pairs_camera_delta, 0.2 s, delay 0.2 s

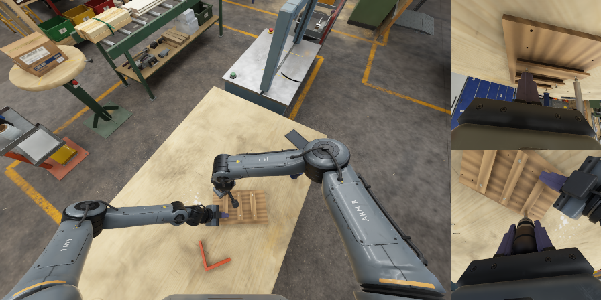R -3 203 747, 1 43 90, -75 60 -28, 35. L 1 350 802, 66 30 68, -3 -90 43, 0. Base. Head 0 64. Camera 932, 0 -44 -90

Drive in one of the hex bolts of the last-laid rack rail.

R: position x=+0 y=+2 z=+4 grip=-10 | L: position x=-1 y=+4 z=+5 rotation rx=+0.0 ry=-0.6 rz=+0.3 | base forward=+0 left=+0 turn_left=+0.0 | head pan=+0.1 tilt=+0.0
